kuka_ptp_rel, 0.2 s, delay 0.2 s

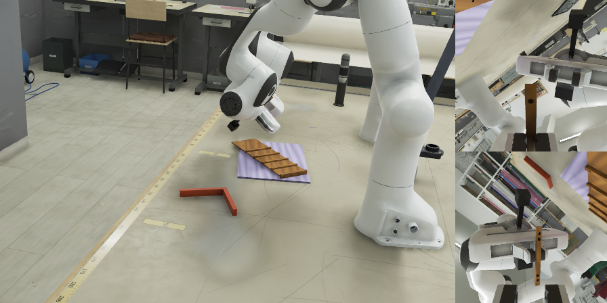R joints -1 22 8 138 93 78 -22, 491 -115 159, 0 99 -12, -74 -8 -67, 22. L joints -4 22 30 133 91 59 -11, 462 -6 169, -15 -95 -28, 75 -30 59, 7. Camera 202 1715 701, 19 -91 -37, -97 -23 7

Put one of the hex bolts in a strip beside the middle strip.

R: PTP_REL {A1 1.96, A2 0.46, A3 -3.36, A4 -2.62, A5 -6.16, A6 -7.15, A7 10.53}
R: GRIP(19.7)
L: PTP_REL {A1 7.02, A2 1.10, A3 -3.25, A4 -3.12, A5 -15.18, A6 -7.13, A7 16.95}
L: GRIP(0.0)
